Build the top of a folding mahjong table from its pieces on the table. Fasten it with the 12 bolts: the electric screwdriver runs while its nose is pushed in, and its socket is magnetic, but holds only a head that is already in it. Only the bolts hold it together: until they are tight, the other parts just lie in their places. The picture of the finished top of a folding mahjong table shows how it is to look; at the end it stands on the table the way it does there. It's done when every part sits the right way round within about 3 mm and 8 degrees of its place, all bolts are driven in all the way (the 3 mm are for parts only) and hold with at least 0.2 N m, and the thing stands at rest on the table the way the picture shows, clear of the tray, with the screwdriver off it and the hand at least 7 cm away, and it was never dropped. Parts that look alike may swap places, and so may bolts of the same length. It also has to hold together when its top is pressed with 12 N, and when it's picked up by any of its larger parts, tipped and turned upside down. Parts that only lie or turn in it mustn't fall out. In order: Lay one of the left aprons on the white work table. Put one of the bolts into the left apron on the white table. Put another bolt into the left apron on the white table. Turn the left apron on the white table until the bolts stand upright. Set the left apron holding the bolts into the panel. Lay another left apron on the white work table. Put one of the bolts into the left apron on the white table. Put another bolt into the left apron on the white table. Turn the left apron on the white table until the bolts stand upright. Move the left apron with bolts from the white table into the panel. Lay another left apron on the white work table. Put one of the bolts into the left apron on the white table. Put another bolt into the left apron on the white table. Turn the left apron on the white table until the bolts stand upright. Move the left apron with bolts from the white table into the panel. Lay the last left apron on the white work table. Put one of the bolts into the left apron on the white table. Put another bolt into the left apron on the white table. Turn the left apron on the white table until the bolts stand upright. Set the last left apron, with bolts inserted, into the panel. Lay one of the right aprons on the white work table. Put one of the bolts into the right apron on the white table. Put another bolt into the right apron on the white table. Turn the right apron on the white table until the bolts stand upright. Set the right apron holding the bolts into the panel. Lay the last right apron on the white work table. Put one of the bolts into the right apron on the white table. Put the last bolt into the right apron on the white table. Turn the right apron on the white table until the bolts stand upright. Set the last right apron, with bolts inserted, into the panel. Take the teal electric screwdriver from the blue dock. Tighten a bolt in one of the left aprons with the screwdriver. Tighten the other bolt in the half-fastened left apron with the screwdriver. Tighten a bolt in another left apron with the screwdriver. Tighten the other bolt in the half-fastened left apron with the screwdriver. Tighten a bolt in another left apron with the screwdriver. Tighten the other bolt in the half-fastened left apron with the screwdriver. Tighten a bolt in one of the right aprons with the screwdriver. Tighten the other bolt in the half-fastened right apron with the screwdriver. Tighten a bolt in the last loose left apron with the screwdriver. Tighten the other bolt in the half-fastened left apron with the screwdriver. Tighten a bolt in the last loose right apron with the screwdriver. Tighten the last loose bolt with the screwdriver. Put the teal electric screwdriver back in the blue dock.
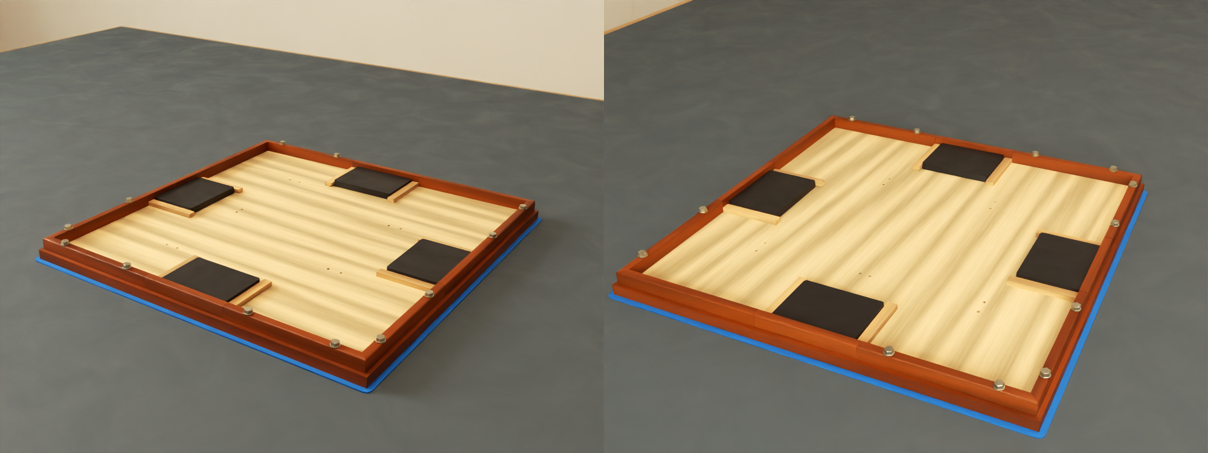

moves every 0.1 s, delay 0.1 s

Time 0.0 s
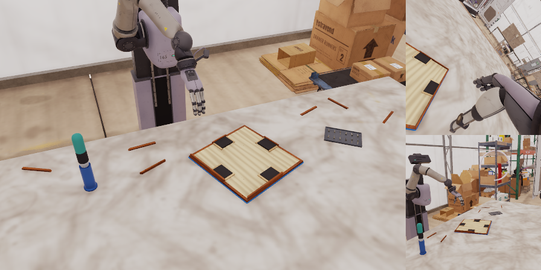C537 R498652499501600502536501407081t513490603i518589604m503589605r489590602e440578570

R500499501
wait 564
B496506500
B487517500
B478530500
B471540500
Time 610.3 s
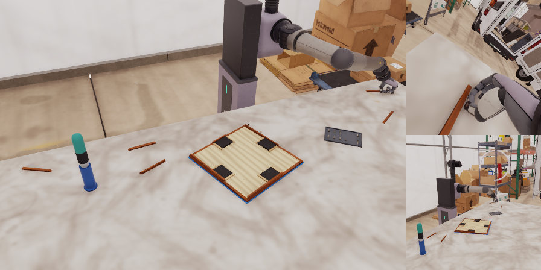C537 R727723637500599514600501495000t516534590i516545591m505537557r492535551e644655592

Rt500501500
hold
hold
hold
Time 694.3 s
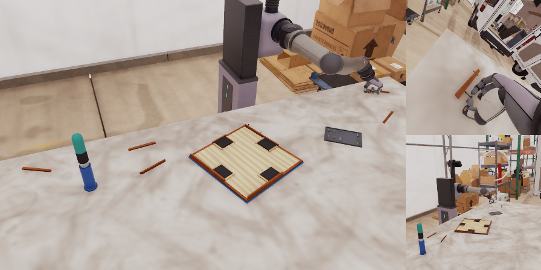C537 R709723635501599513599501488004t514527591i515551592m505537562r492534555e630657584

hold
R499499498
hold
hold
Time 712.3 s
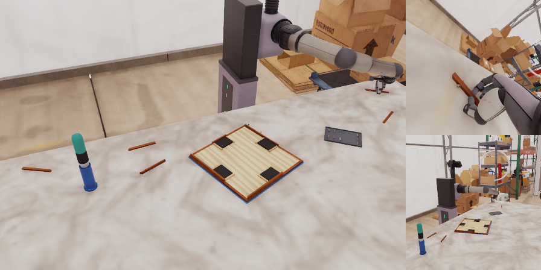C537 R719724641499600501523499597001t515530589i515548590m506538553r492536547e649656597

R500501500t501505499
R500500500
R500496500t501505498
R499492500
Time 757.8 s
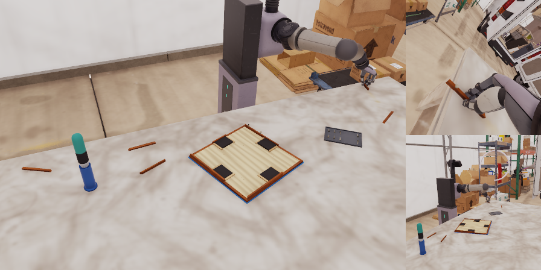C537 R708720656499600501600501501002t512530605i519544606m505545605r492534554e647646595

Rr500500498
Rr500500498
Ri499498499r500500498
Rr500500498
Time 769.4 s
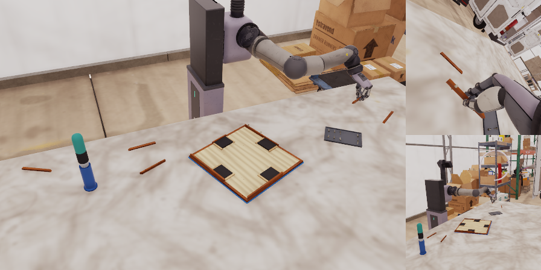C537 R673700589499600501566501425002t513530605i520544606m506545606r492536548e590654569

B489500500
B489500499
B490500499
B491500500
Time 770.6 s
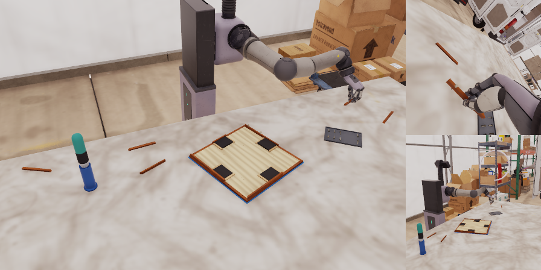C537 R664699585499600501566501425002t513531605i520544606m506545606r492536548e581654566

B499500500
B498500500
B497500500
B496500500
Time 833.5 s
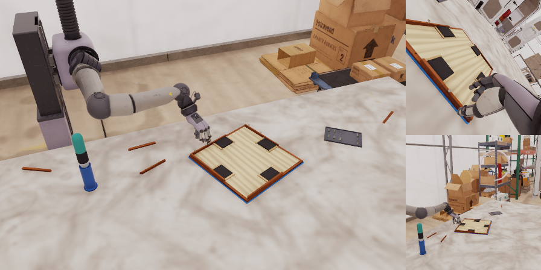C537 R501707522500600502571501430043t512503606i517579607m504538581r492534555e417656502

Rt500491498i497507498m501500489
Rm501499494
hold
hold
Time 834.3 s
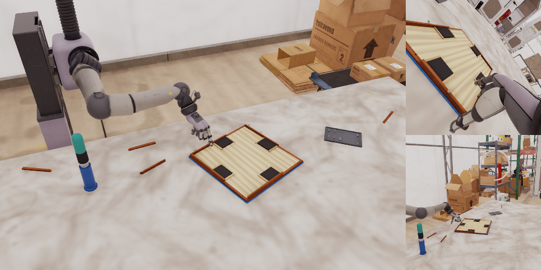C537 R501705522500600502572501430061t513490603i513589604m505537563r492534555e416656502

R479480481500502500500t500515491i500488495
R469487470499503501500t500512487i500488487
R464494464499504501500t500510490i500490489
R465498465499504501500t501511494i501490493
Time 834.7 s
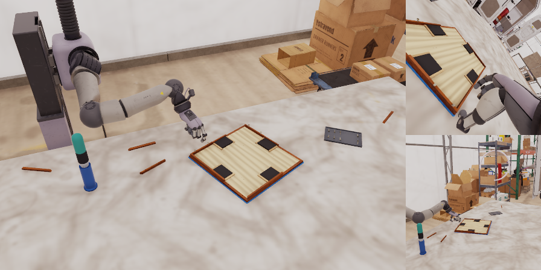C537 R493700512500600502570501428032t513509593i512570594m505537563r492534555e406667499

R470499471499504501500t501511498i501490498
R479499480t501511499i501490499
R487499487t500501499i500499499
R494499494t500501499i500498499m500500498r500500498
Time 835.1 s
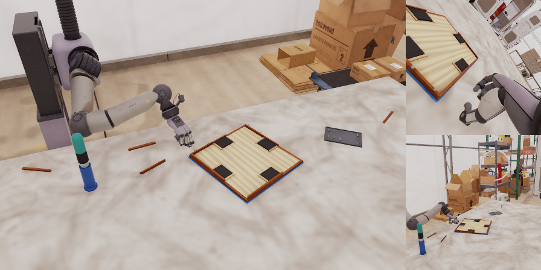C537 R484699504500600502567501426015t514520591i514560591m505537563r492534555e398674499

Rt500500499i500499499m500500497
Rt500502499i500497499r500500497
Rt500503499i500497499m500500497
Ri500497500m500500497r500500498
Rt500502500r500500498
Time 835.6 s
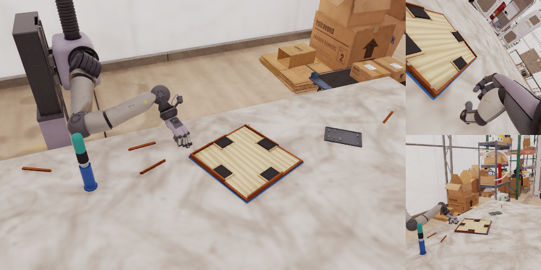C537 R484699503500600501567501426013t514522589i514558590m505537559r492534552e397674499

Rt500502500i500498500m500500497r500500498 B494500500
Rt500502500i500498500r500500498 B482499501
Rt500502500i500497500m500500498r500501498 B466498501
Rt500502500m500501498 B453497502
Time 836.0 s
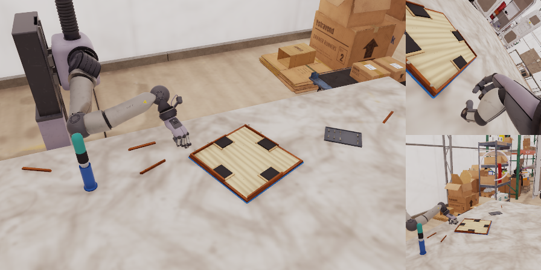C537 R481700502499600501567501426009t514524589i515555590m505537555r492534550e391674496

Rt501499501i500501501m500499506r500500506 B444497502
Rt500498501m500500508 B440497502
Rt500498501m500499506 B441497502
Rm500501503 B446497502
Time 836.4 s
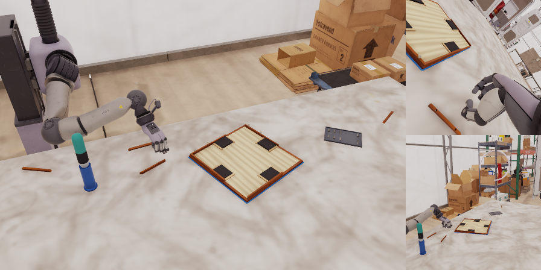C537 R461699493500600501568501426009t514524590i515555591m505536560r492534554e375674489

B455497502
B467498501
B482499500
hold
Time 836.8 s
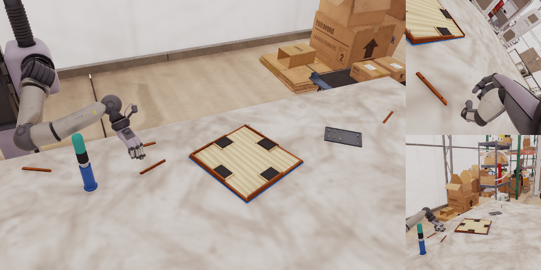C537 R443699485500600502568501427010t514523590i515555591m505537563r492534555e356674480

hold
hold
hold
hold
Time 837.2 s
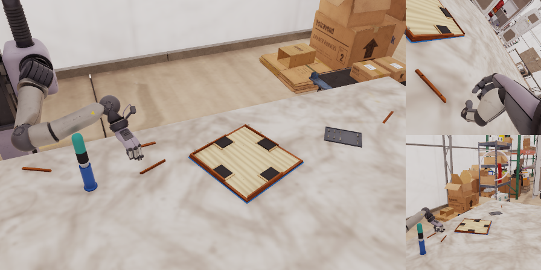C537 R443699486499600501568501427010t514523590i515555591m505537563r492534555e356674480

hold
hold
hold
hold
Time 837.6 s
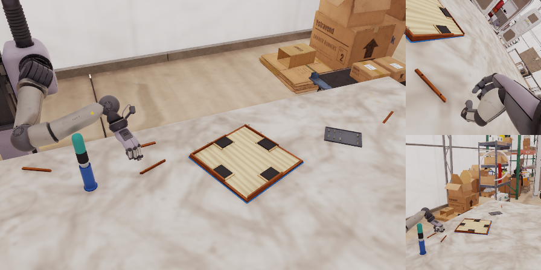C537 R443699485500600501568501427010t514523590i515555591m505537563r492534555e356674480

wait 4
R500501501
R499505500
R498513500
R497524499
R496533499500501500500
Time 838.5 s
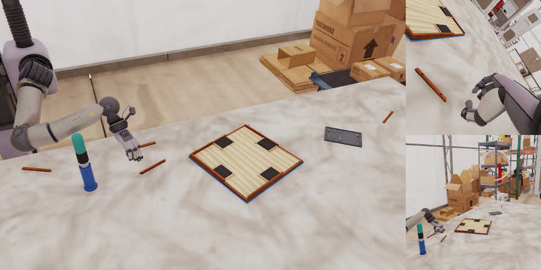C537 R443701485500600501568501427010t514523590i515555591m505537563r492534555e356675480

R495535499
R496531499
R497523499
R498514499
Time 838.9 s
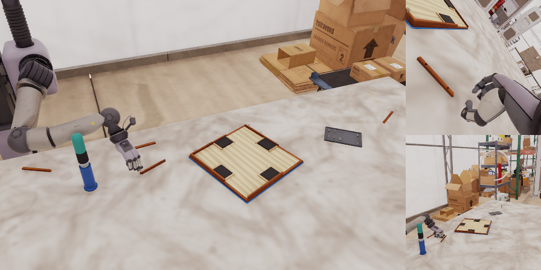C537 R441714484500600501567501426010t514523590i515555591m505537563r492534555e352677481

R499507500
hold
hold
hold
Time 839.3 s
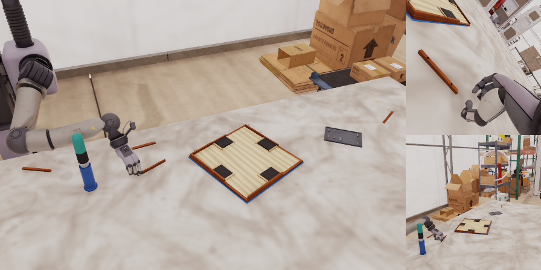C537 R441716484500600502567501426010t514523590i515555591m505537563r492534555e352677481

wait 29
R502500504t500498500i500502500
R507501508
R517503517e521492500
R529505526
R535506531
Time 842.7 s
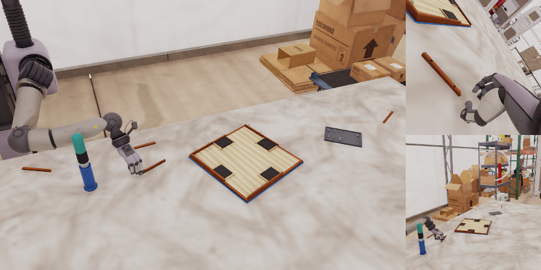C537 R444717487500600501567501426013t514522590i515557591m505537563r492534555e358674481

R534509529
R523510522500501499500
R511510513
R501508508
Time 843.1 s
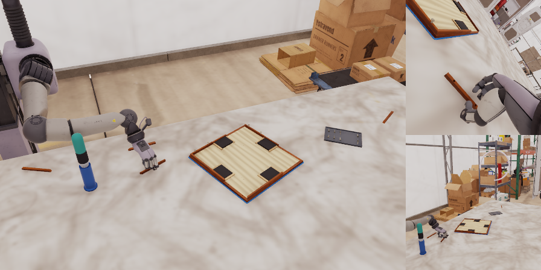C537 R454720496499600501567501426013t514521590i515557591m505537563r492534555e370665482

R495504507
R493501508
R492500509
R493497507
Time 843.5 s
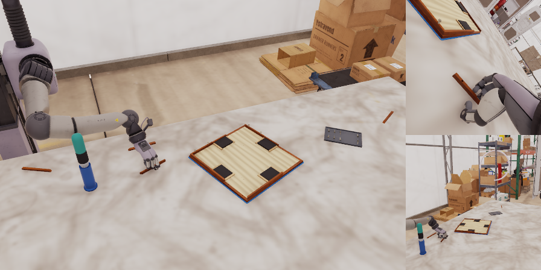C537 R454722499500600501566501425013t514521590i515557591m505537563r492534555e371663482

R495492504
R490489494i499500500
R479489480
R470491469
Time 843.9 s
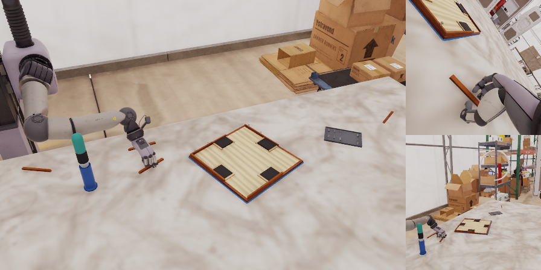C537 R451720499500600502567501425013t514521590i514557591m505537563r492534555e365669481

R469493467
R475494473
R483496482e477514502
R490498489
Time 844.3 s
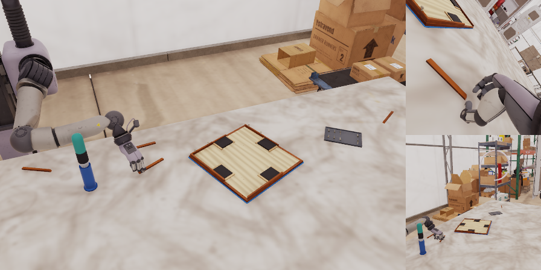C537 R441718488500600502567501426013t514521590i514557591m505537563r492534555e352677481

hold
hold
hold
hold
hold
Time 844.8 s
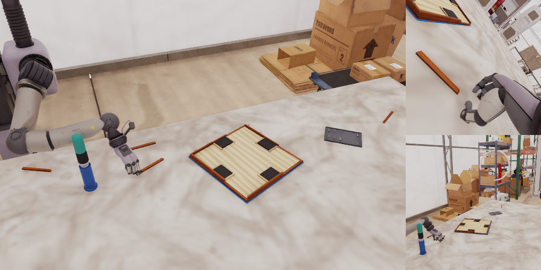C537 R440718486500600502567501425013t514521590i514557591m505537563r492534555e351679481

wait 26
Rt500501500i500499500
R503500504t500502500i500498500m500500499
R507501508500499500500t501505499i501496499m500500498r500500498
R516502515500498500500t500507498i501494498m500500497
R524504524500497500500t500506498m500500497r500500498
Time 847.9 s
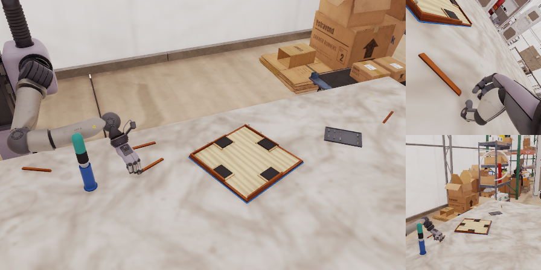C537 R442718489500600502567501426007t515526590i515554591m505537561r492534554e354677481

R531506529500497500500t500497501i500502501m500500502r500500502
R532507531500497500500i499504502
R525508523
R513509513
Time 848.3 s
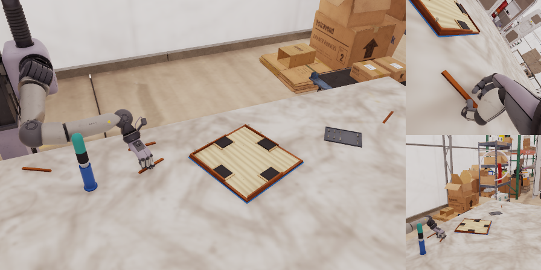C537 R452721498500600501570501428010t515524590i514555592m505537562r492534555e367667481

R504508505500499500500
R500506501
R500503500
R499502500
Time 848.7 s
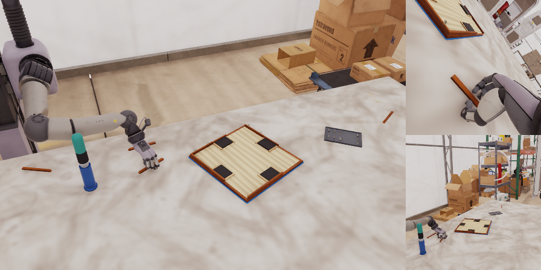C537 R453723499500600501570501429011t515523590i514555592m505537563r492534556e370665482

R499502501
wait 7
R499502501t500502500
Rt500503499i500497499m500500499r500500499
Rt500505498i501495498m500500497r500500497
Rt500506498i501494498
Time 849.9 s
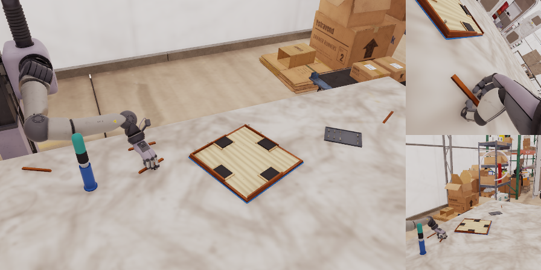C537 R453723499500600501570501429009t515524590i514555591m505537562r492534555e370665482

Rm500500497
R500501501i500497500m500500497r500500498
R500502501t500502499i500497500r500500498
Rt500502499m500500497r500500498
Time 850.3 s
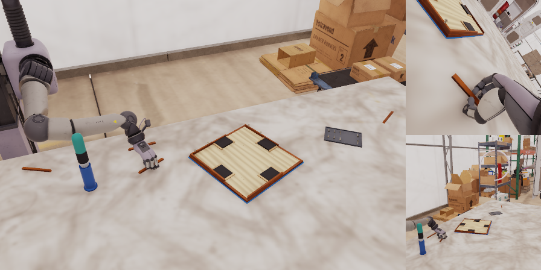C537 R453724499500600501570501429002t515530589i515551589m506537558r492534552e370665482

R499503501t500503500i500497500r500500498
Rm500500498r500500498
Ri500496500m500500498r500500498
Rt501504499m500500498r500501498
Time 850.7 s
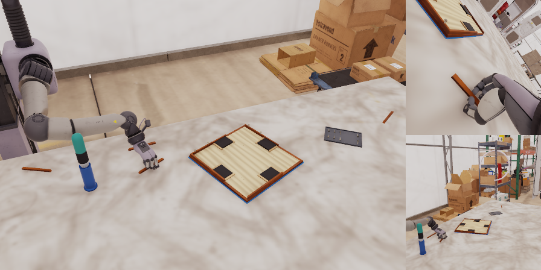C537 R453724499500600501570501429000t515531589i515550590m506537555r492534549e370665482

Ri501495499
R499503501m500501498r500501499
Rm500501499r500501499
hold
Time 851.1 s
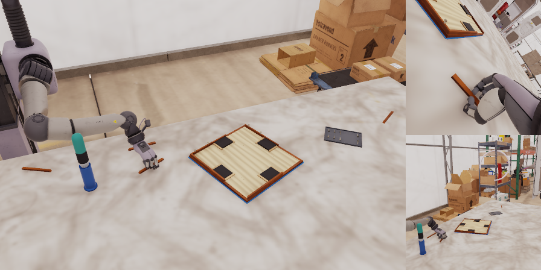C537 R453724499500600501570501429000t515531589i516550590m506538553r492535548e370665482

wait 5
R499501502
R499499502
R499494501
R499489501t500504498
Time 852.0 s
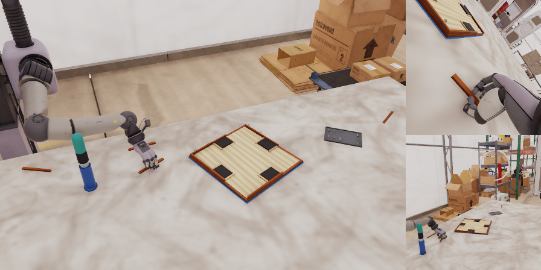C537 R453724499500600501570501429000t515531589i516549590m506538553r492536547e369665482

R500486501t500505498i500495498
R500486501
R500490501
R500493501i501494498
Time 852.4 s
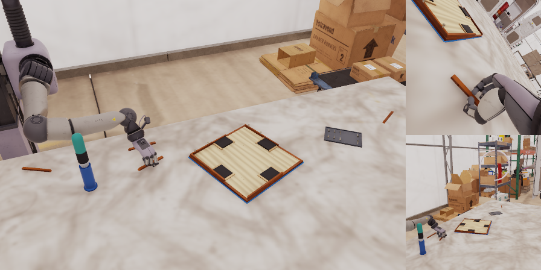C537 R453719499500600501570501429000t515531590i515549591m506538553r492536547e369666482

hold
hold
Rt501506497
hold
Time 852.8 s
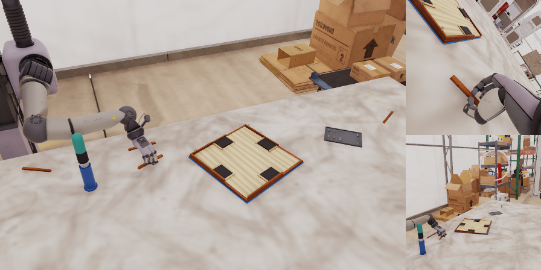C537 R453718499500600501570501429000t515530590i515549591m506538553r492536547e369666482

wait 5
R500499500
R500494500
R500487500
R500474501
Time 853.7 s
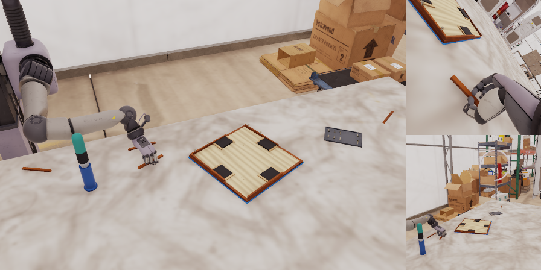C537 R453718499500600501570501429000t515530590i515549591m506538553r492536547e369666481

R500463502
R500457502500499500500
R500457504500497500500
R500468507499491500500
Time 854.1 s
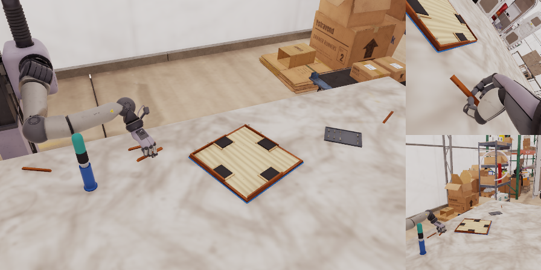C537 R453706499500600502571501429000t515530590i515549591m506538553r492536547e368666481

R501481510499485500500i501495497
R502491512499480500500
R503496513500478500500
R503496514500478500500
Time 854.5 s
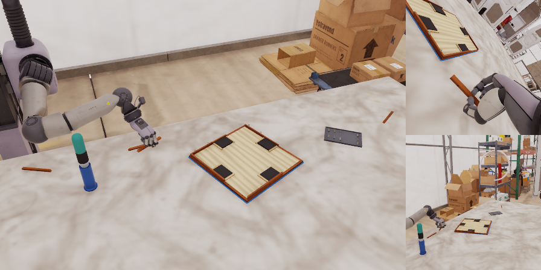C537 R454699502500600501580501441000t515530590i515549591m506538553r492536547e368666481

R502497514500478500500
R502496514500478500500
R502497514501477500500t500506498
R503496514500477500500
